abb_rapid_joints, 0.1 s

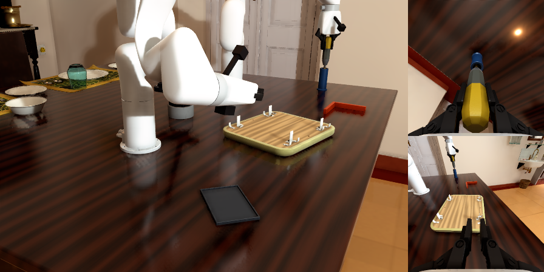R joints -32 0 -4 144 65 91 -146, 416 -310 209, 25 94 -24, 97 -26 0, 14. L joints -20 2 -28 116 1 61 -91, 384 685 219, 1 1 -100, -67 -74 -1, 31. Camera 766 -1201 454, -45 82 -35, 88 48 0
T_ROB_R: MoveAbsJ [-32.3,0.1,-3.6,143.7,65.2,90.6,-146.4], vmax, fine, tool0;
T_ROB_R: g_MoveTo 14.0;
T_ROB_L: MoveAbsJ [-20.1,2.2,-27.7,116.5,1.0,61.0,-90.7], vmax, fine, tool0;
T_ROB_L: g_MoveTo 31.4;

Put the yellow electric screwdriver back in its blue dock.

T_ROB_L: MoveAbsJ [-20.2,2.4,-27.7,117.2,1.2,59.9,-90.9], vmax, fine, tool0;
T_ROB_L: g_MoveTo 0.0;
